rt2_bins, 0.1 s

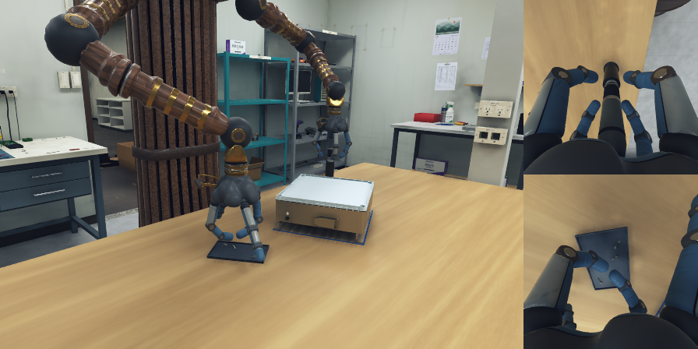R 556 -265 795, 0 0 -100, 34 94 0, 8, tips 0 -18 161, 145 0 158, 0 9 161, -145 0 158. L 337 513 890, 0 0 -100, -71 -70 0, 69, tips 0 45 179, 44 0 179, 0 -44 179, -44 0 179. Base. Camera 1210 -852 1198, -67 70 -25, 72 69 1

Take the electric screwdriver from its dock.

0 128 128 128 128 128 128 255 128 129 127 128 128 128 128 127 127 128 128 128 128 128 128 128 128 128 164 128 128 128 128 128 128 128 128 128 128 128 128 128 128 128
